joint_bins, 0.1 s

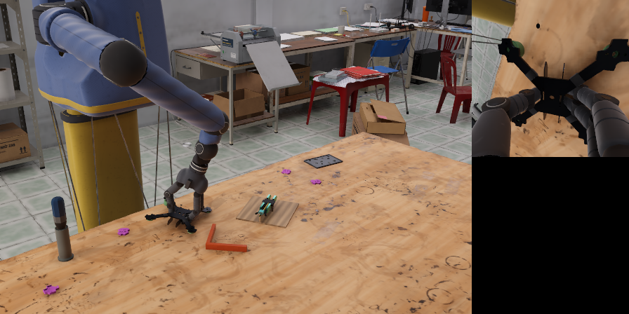R joints 89 8 -127 108 -70 4 155, 502 -50 33, -25 -29 -92, 80 47 -37, 32, tips 0 -26 176, 15 29 178, -15 30 178. Torso joints 808. Base. Camera 1829 -928 893, -70 60 -38, 65 76 0

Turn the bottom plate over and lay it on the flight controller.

128 128 128 128 128 128 128 29 128 128 128 128 128 128 128 128 128 128 128 128 128
